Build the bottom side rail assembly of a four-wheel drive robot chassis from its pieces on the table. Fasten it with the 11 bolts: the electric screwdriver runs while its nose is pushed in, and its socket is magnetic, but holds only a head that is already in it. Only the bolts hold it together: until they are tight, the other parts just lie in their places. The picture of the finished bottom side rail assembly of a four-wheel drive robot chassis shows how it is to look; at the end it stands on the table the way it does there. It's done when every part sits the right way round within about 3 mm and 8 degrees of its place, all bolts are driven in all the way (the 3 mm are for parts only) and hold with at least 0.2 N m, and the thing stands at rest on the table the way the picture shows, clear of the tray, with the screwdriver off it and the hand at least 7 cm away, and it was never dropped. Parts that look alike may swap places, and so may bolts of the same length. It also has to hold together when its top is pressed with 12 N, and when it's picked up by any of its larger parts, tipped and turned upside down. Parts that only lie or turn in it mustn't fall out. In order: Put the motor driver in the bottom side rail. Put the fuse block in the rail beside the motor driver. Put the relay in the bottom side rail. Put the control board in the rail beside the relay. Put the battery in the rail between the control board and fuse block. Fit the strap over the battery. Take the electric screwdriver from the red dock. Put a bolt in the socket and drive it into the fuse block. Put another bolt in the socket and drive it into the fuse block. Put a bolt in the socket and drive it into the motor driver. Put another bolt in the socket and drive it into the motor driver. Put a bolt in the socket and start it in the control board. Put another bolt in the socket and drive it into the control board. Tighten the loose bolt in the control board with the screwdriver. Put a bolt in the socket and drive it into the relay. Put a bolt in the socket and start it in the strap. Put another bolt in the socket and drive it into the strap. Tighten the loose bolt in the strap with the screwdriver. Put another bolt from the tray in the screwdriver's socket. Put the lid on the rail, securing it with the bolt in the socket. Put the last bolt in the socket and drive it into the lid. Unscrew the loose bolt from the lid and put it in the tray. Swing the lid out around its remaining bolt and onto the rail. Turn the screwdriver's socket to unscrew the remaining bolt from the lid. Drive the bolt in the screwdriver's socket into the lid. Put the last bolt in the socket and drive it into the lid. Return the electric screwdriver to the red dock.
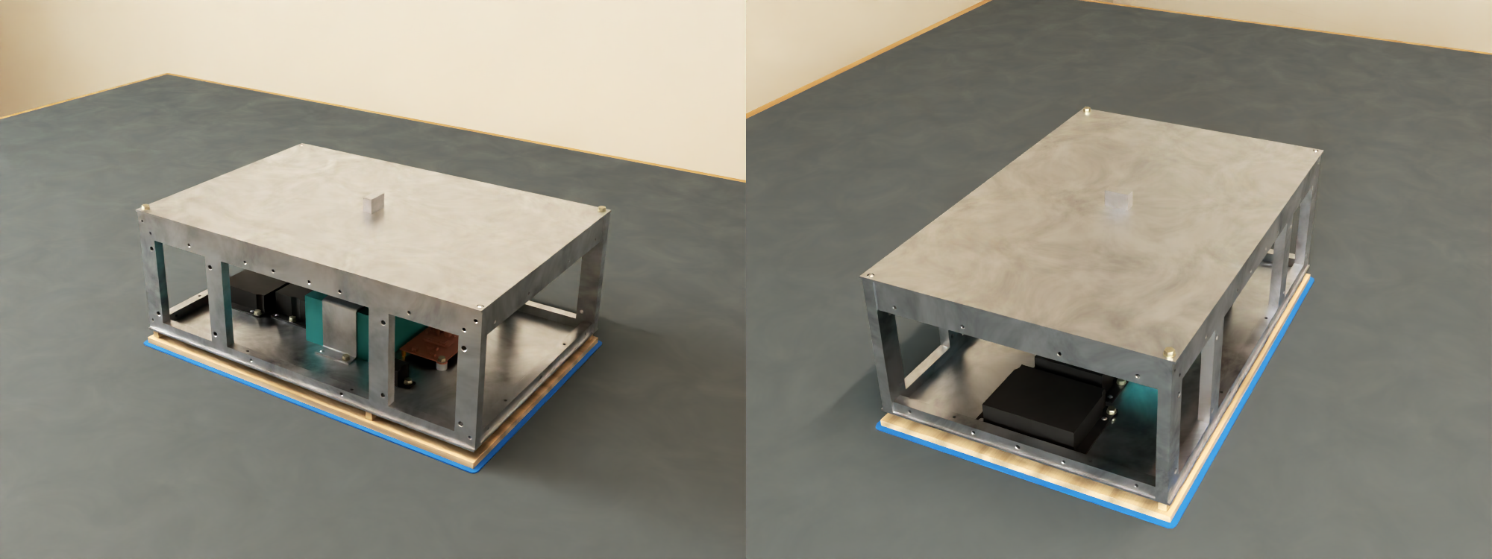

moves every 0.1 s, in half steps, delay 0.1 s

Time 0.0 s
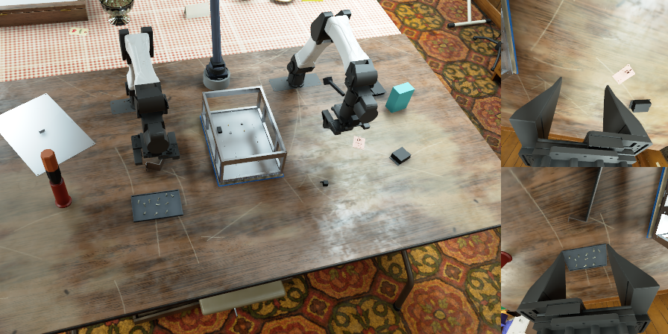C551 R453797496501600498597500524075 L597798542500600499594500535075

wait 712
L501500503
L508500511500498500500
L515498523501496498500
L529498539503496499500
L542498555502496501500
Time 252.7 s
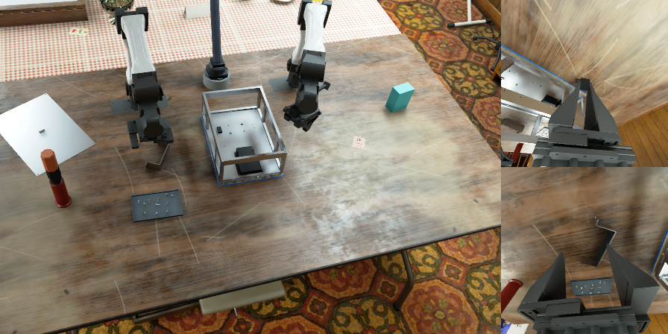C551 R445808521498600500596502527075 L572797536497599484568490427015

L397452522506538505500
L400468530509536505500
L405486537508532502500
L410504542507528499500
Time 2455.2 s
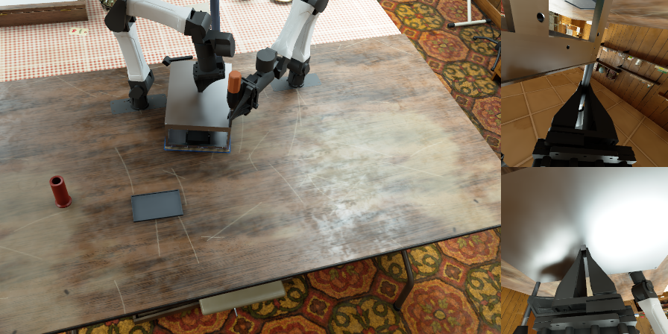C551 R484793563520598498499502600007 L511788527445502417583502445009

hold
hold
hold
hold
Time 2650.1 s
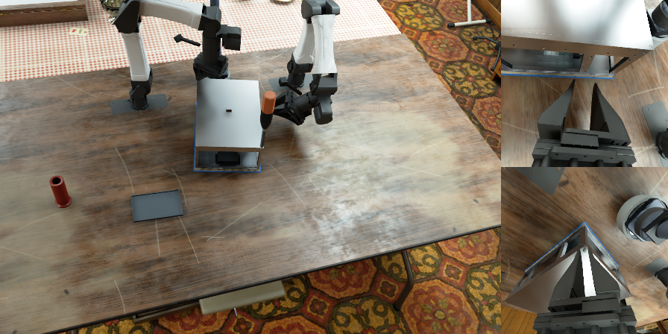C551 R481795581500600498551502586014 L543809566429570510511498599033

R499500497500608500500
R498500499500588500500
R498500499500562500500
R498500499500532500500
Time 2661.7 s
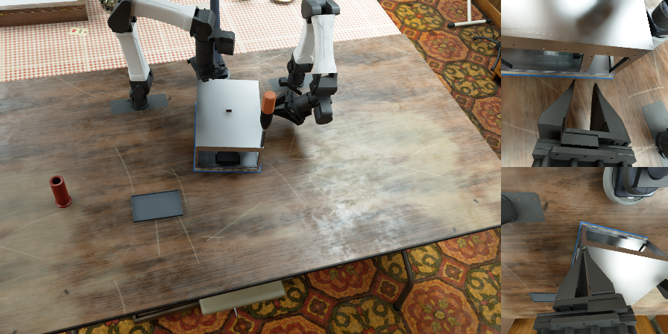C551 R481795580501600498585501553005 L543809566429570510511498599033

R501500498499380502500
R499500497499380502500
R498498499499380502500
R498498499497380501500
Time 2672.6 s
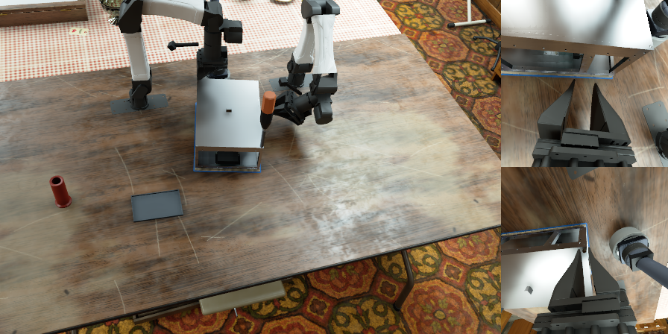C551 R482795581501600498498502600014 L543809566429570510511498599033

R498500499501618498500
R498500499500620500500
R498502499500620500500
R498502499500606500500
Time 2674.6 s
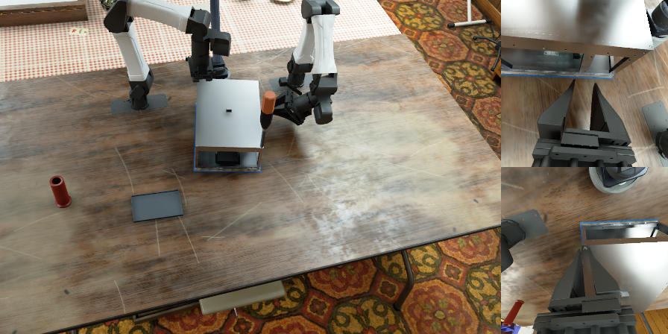C551 R481795581500600498598501520014 L543809566429570510511498599033

hold
hold
hold
hold
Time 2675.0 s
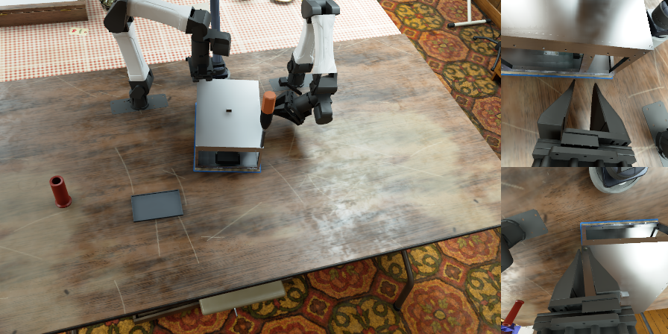C551 R481795581500600498598501520014 L543809566429570510511498599033

hold
R500500500500500500497
hold
R498500499500500500497
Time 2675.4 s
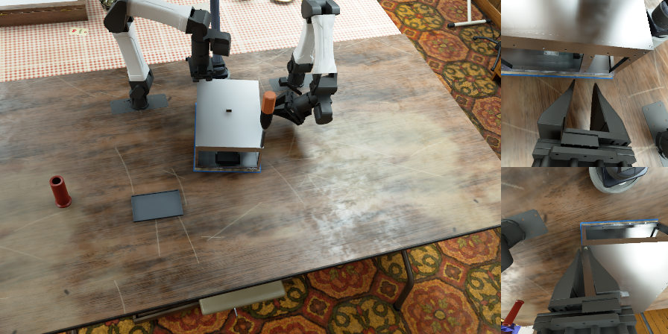C551 R481795581500600498598501520011 L543809566429570510511498599033

hold
R498500499499500502497
hold
hold
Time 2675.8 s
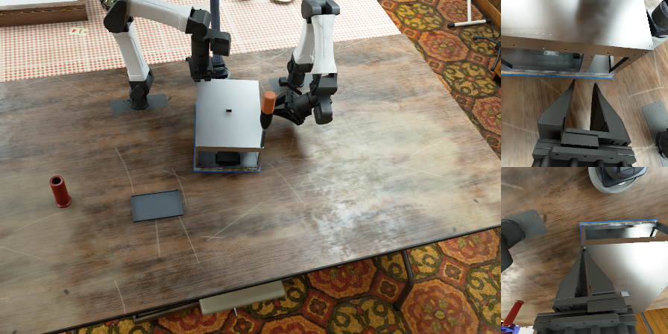C551 R481795581500600498598500520005 L543809566429570510511498599033

hold
hold
R498500499500500500507
hold
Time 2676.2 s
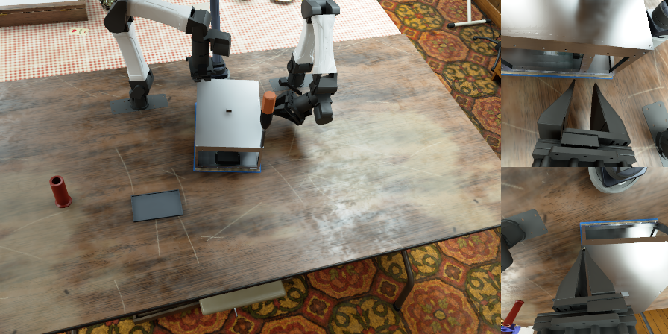C551 R481795581500600498598500520005 L543809566429570510511498599033

hold
R498500499499490502500
R498500499499470502500
R500500500499442502500
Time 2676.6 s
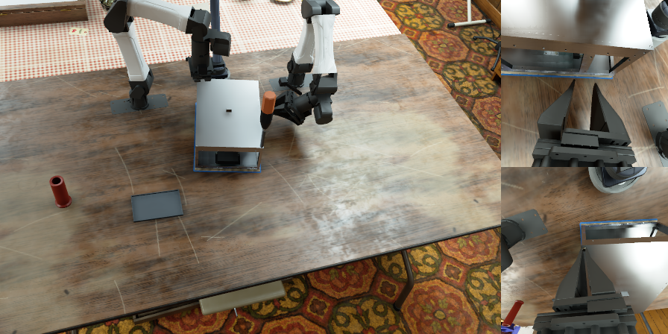C551 R481795581500600498598500521005 L543809566429570510511498599033

R501500498500412500500
R501500498500392500500
R501500498497384501500
R501500498497382501500
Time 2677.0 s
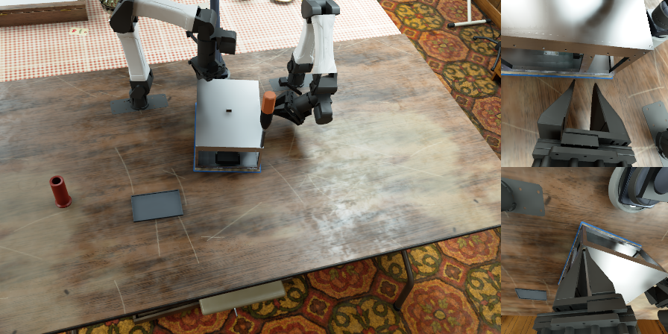C551 R481795580501600498575501566005 L543809566429570510511498599033

R501498498499380502500
R500498500499380502500
R500500500499380502500
R500500500499382502500
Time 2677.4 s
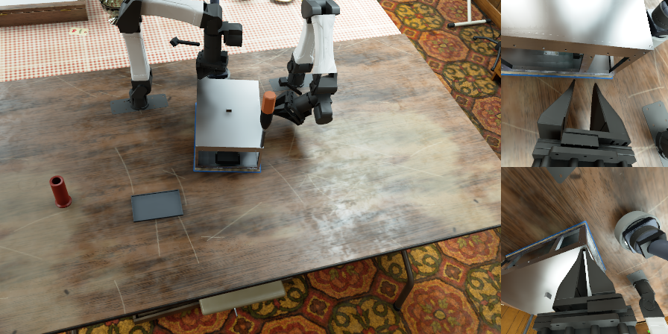C551 R482795581502600498506502600005 L543809566429570510511498599033

R501500498499382502500
R500498500499380502500
R500498500497380501500
R500498500497382501500
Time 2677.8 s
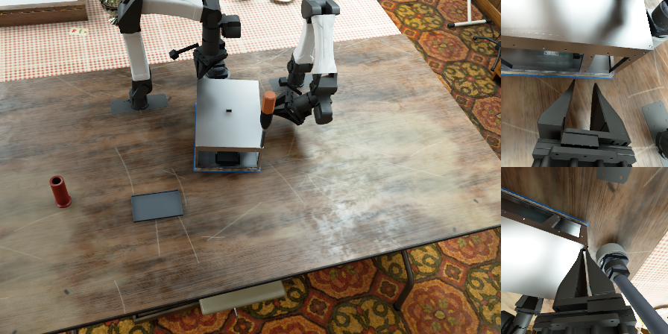C551 R483795582503600499433502575005 L543809566429570510511498599033

R500498500500382500500
R500498500500392500500
R501500498498412499500
R502500496498440499500
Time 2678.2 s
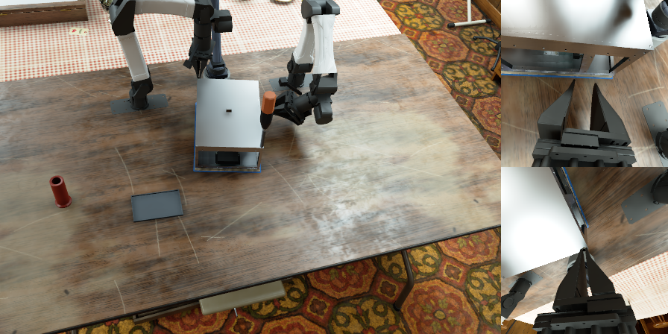C551 R483794582502600501401502516005 L543809566429570510511498599033

R502500496498468499500
R502498496498488499515
R500498496496498500509
hold
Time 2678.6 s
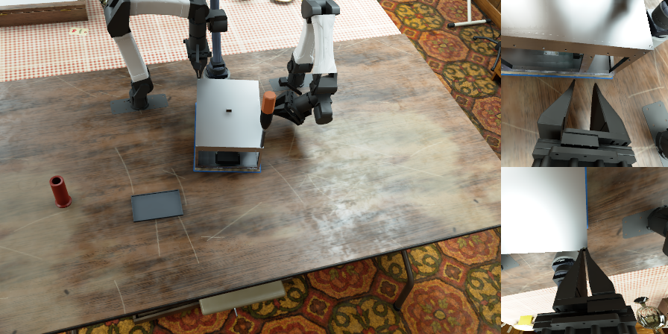C551 R482794583502600502402502481012 L543809566429570510511498599033

R502500496498500499500
hold
R500500500
R498500499500510500500
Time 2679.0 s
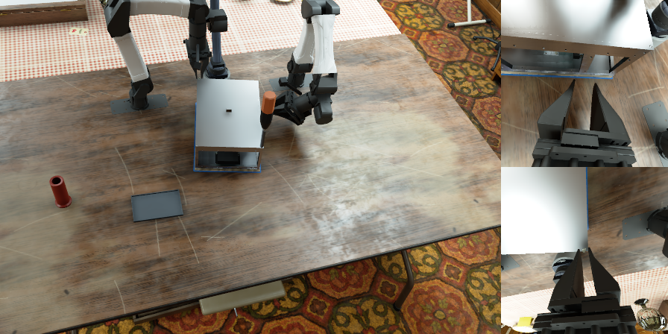C551 R482794582502600500402502481014 L543809566429570510511498599033

R499502497500530500500
R501502498500558500500
R501502498500588500500
R498502499500608500500
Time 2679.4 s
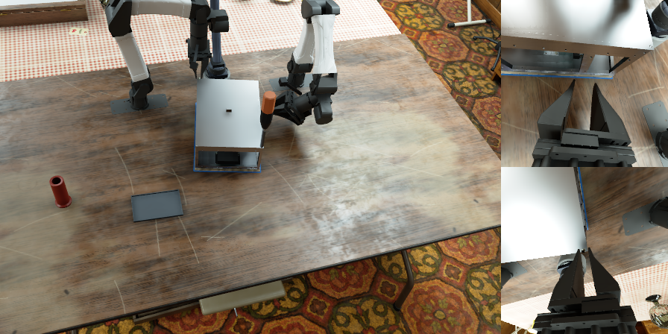C551 R482795582502600500400502499014 L543809566429570510511498599033

R498500499500616500500
R500500500500618500500
R500502500501618498500
R500502500501618498500
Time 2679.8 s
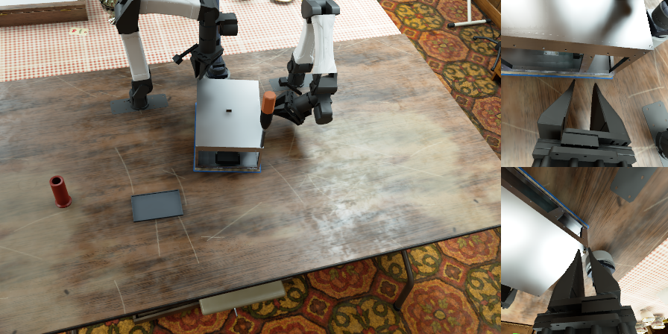C551 R482795581502600498425502567014 L543809566429570510511498599033

R498500499500618500500
R500500500500618500500
R499500502500618500500
R499500502500618500500
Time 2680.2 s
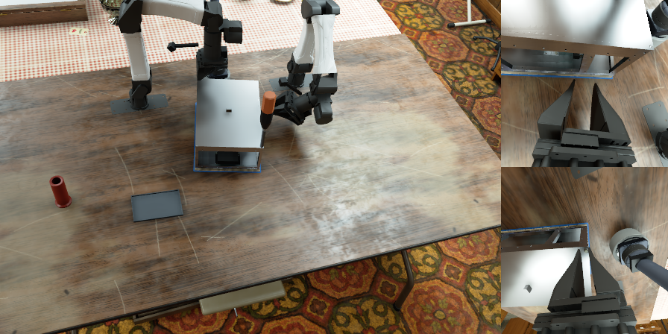C551 R482795581502600498485503599014 L543809566429570510511498599033

R499500502500620500500
R497500501501618498500
R496500498500618500500
R496500498500608500500
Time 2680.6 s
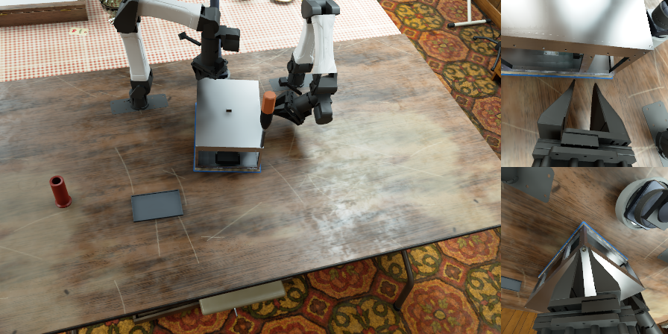C551 R481795581500600498567501575014 L543809566429570510511498599033

R498500499500588500500
R497500501500560500500
R497500501500532500500
R498500499
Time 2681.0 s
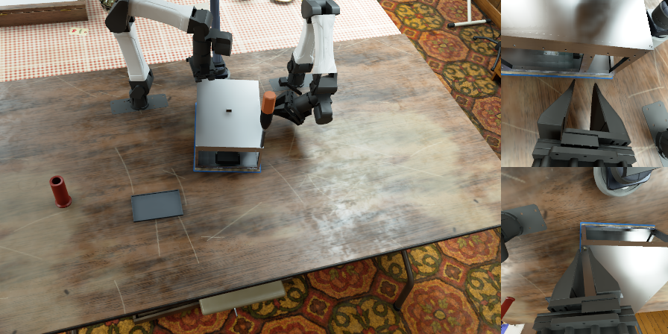C551 R481795581500600498597501525014 L543809566429570510511498599033

hold
hold
hold
hold
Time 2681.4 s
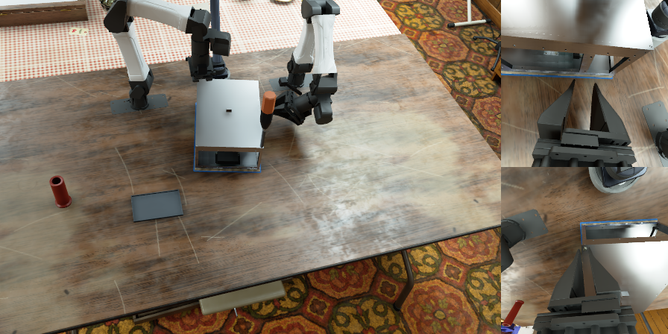C551 R481795581500600499598500520014 L543809566429570510511498599033

hold
hold
hold
hold
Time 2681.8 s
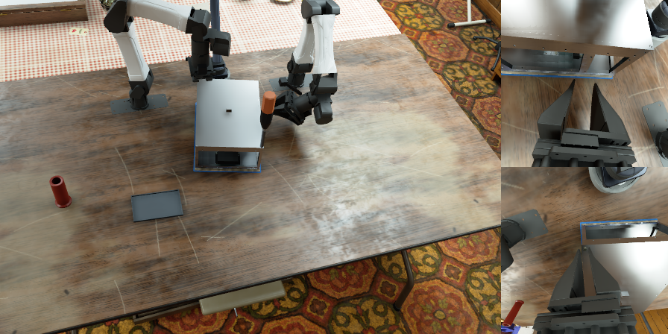C551 R481795581500600499598500520014 L543809566429570510511498599033

hold
hold
hold
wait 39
R498502499500500500497
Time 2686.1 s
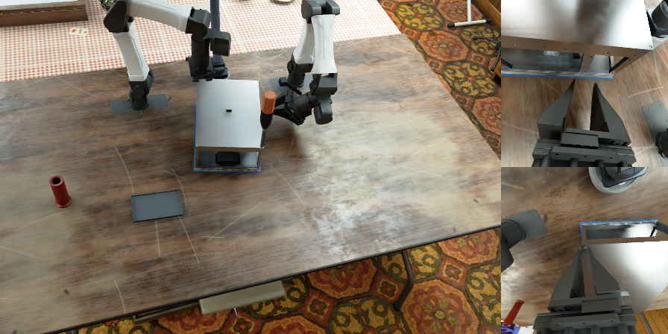C551 R481795581500600499598500520014 L543809566429570510511498599033

hold
R500502500499500502497
R500500500
R498500499499500502497
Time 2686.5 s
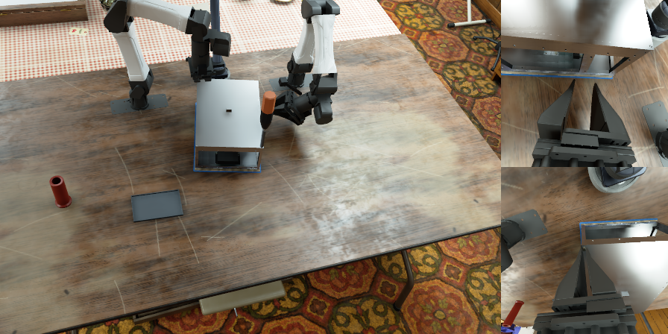C551 R481795581500600499598500519007 L543809566429570510511498599033

hold
hold
hold
hold
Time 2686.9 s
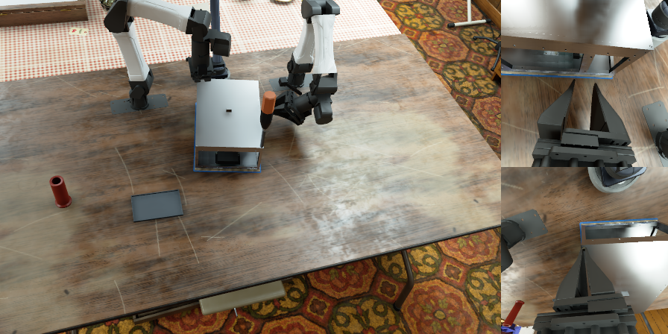C551 R481795581500600499598500519004 L543809566429570510511498599033

R496500498500500500507
hold
hold
R497500501499494502500
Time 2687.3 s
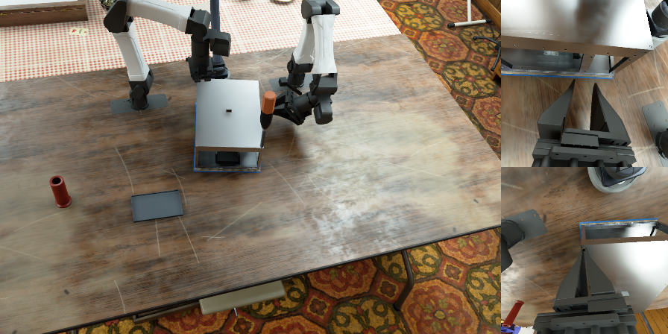C551 R481795581500600498598500519004 L543809566429570510511498599033

R497500501499476502500
R497500501499450502500
R497500501499420502500
R497500501499396502500
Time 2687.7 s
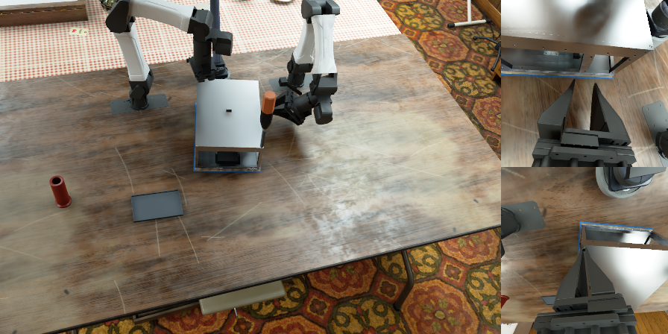C551 R481795580501600498592500539005 L543809566429570510511498599033

R498500499499386502500
R498500499498382504500
R498500499498380504500
R497498501498380504500
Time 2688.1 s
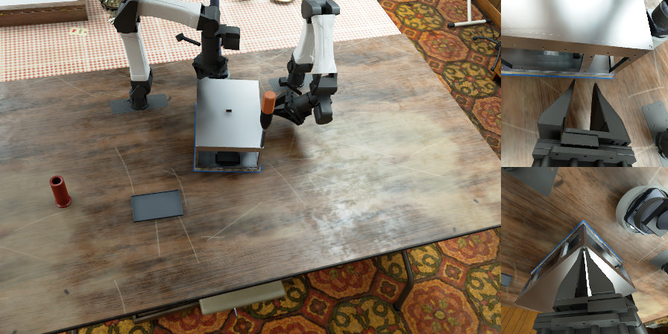C551 R482795581502600497541502591005 L543809566429570510511498599033

R497500501498380504500
R497500501498380504500
R498500499500380504500
R498500499501380503500
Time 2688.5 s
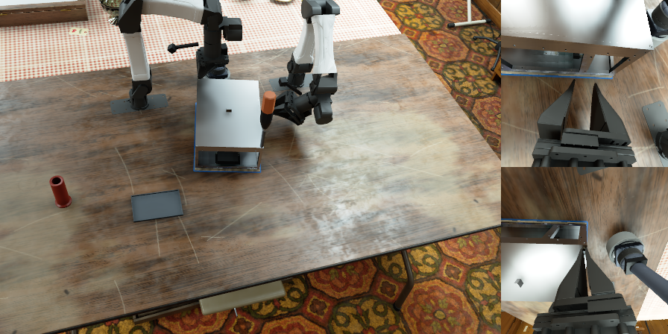C551 R483795581503600498464503593005 L543809566429570510511498599033

R498500499499380502500
R498500499497380501500
R500498500497380501500
R501498498497388501500
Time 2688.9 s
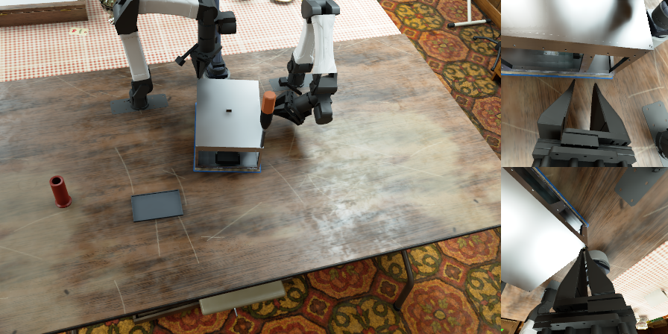C551 R483795582503600500408503540005 L543809566429570510511498599033

R499498497497406501500
R499498497497428501500
R501498498498460499500
R502498496498484499500
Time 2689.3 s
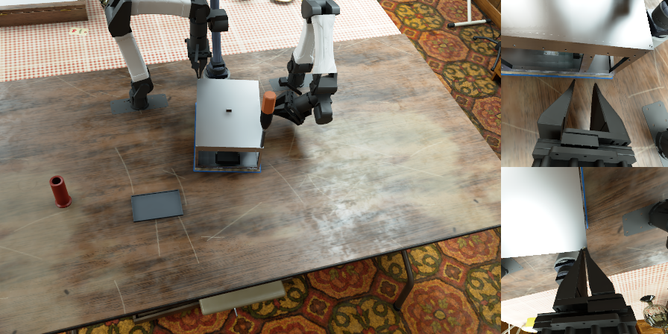C551 R482794583502600501401502484005 L543809566429570510511498599033

hold
R500498496
R500496496
hold
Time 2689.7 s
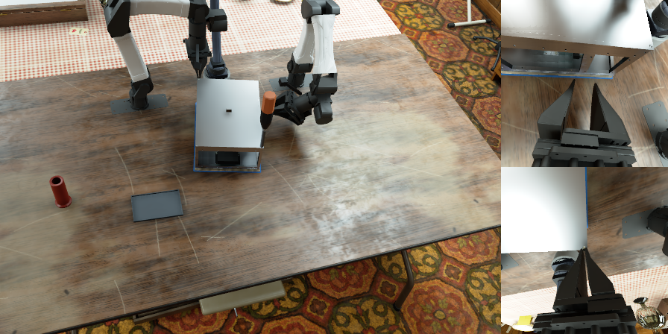C551 R482794583502600502402502481005 L543809566429570510511498599033

R500496496
hold
hold
hold
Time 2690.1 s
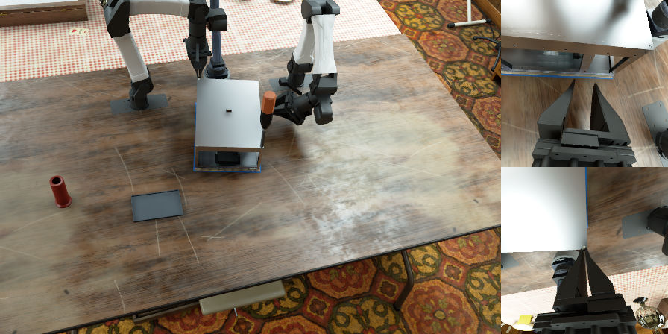C551 R482794583502600502402502481005 L543809566429570510511498599033

hold
hold
hold
hold
